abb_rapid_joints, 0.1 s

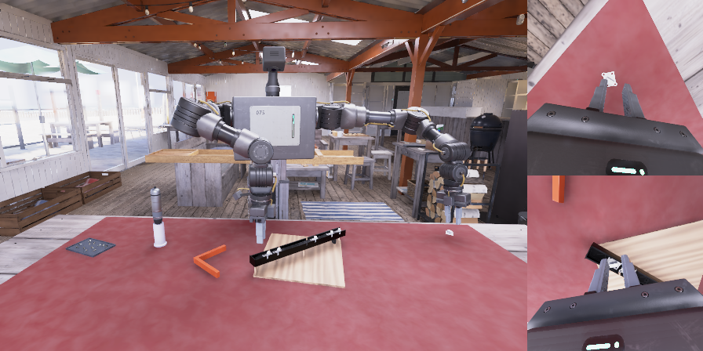R joints 94 11 -116 97 -65 1 104, 498 -100 106, 0 0 -100, -95 32 0, 23. L joints 80 86 -109 82 -57 -4 22, 338 716 58, 6 12 -99, 90 43 10, 28. Torso joints 748. Base. Camera 1359 -188 527, -96 11 -24, 11 99 0
T_ROB_R: MoveAbsJ [94.4,11.3,-115.5,97.4,-65.0,1.2,104.1], vmax, fine, tool0;
T_ROB_R: g_MoveTo 23.4;
T_ROB_L: MoveAbsJ [79.6,86.2,-109.1,81.7,-57.0,-3.5,22.2], vmax, fine, tool0;
T_ROB_L: g_MoveTo 27.6;
Set_torso [748.1];
Set_base [0.0,0.0,0.0];

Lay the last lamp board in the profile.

T_ROB_R: MoveAbsJ [94.4,11.3,-115.5,97.5,-65.0,1.2,104.1], vmax, fine, tool0;
T_ROB_L: MoveAbsJ [79.9,84.6,-108.6,77.3,-60.2,2.6,6.0], vmax, fine, tool0;
Set_base [0.1,0.1,0.0];
